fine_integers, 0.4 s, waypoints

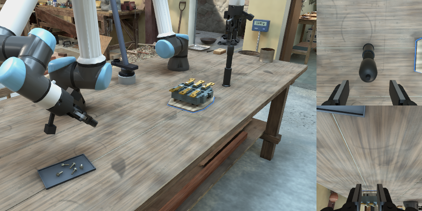R 410 -551 114, 8 68 -73, -100 9 -3, 22. L 463 331 278, 0 -1 -100, 0 -100 1, 56. Camera 1072 -979 520, -59 69 -42, 76 65 1
40980,-55092,11405,-16869,18346,6395,2195,46346,33095,27772,31364,12,-40,5644

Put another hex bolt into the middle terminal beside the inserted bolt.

40216,-66154,8092,-11664,19223,5865,2194,46346,33083,27779,31386,11,-55,5644
